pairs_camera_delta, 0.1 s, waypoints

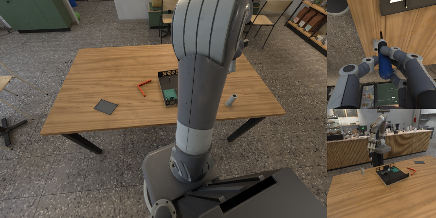R 358 -227 697, 31 46 83, 1 -88 48, 25, tips 0 -18 176, 30 5 173, 0 31 180, -30 6 174. Base. Head -22 57. Camera 781, 0 -55 -84

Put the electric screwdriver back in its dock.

position x=+78 y=+9 z=-14 rotation rx=+0.1 ry=-1.4 rz=-2.0 grip=-15 thumb thumb_x=+0 thumb_y=+19 thumb_z=-9 index index_x=+0 index_y=+0 index_z=+0 middle middle_x=+0 middle_y=-33 middle_z=-13 ring ring_x=+0 ring_y=+0 ring_z=+0 | head pan=+1.0 tilt=+0.1
